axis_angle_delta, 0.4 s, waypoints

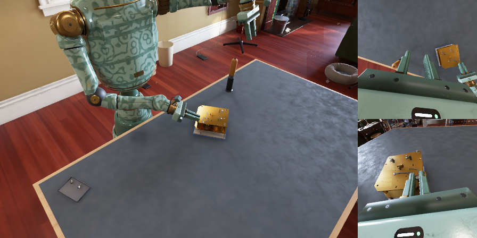R 475 104 112, 74 59 -34, 63 -78 2, 11. L 485 438 442, 30 14 -94, 10 -99 -12, 33. Base. Camera 1026 -527 866, -54 50 -68, 68 74 0

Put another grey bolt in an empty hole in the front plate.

right position: 0.0 0.0 -0.4; rotation: -0.55 0.73 -0.40 0.2; gripper: 0.0
left position: 0.0 0.0 0.0
base: 0.0 0.0 0.0
